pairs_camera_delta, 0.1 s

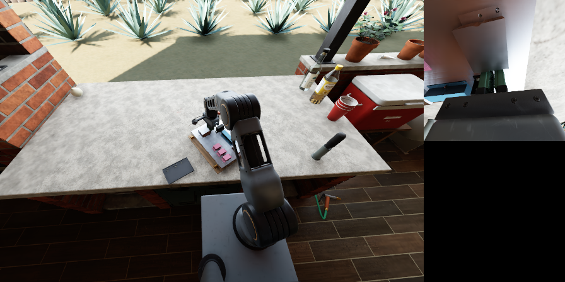R -8 -81 877, -3 60 80, -58 -66 47, 6. Base. Head -4 54. Camera 716, 0 -59 -81

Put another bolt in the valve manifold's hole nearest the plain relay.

position x=-1 y=+1 z=+0 rotation rx=-0.1 ry=+0.1 rz=-0.1 grip=+15 | base forward=+0 left=+0 turn_left=+0.0 | head pan=-0.1 tilt=+0.0
